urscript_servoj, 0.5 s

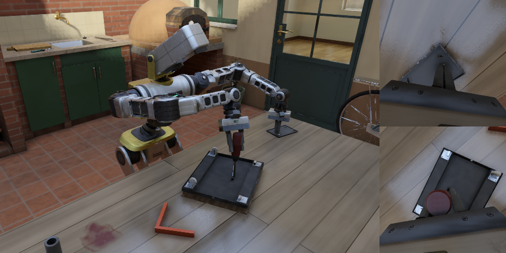R joints 103 2 -94 88 -101 97 -68, 461 32 163, 39 -20 -90, -46 -89 0, 35. L joints 45 93 -61 88 -87 74 -72, 330 565 15, 0 0 -100, -92 -40 0, 2. Torso joints 300. Base. Camera 1088 -811 748, -66 62 -43, 68 73 1
servoj([1.7992, 0.0305, -1.6328, 1.5370, -1.7579, 1.6979, -1.1809]) # right
rq_move(174) # right
servoj([0.7889, 1.6313, -1.0666, 1.5344, -1.5163, 1.2962, -1.2561]) # left
rq_move(251) # left
set_torso([0.300])
set_base([0.000, 0.000, 0.0000])

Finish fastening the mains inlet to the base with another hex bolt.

servoj([1.7998, 0.0343, -1.6314, 1.5424, -1.7566, 1.6960, -1.1762]) # right
rq_move(197) # right
servoj([0.7993, 1.6410, -1.0518, 1.5429, -1.5106, 1.3225, -1.2554]) # left
rq_move(255) # left
set_base([0.000, 0.000, -0.0003])
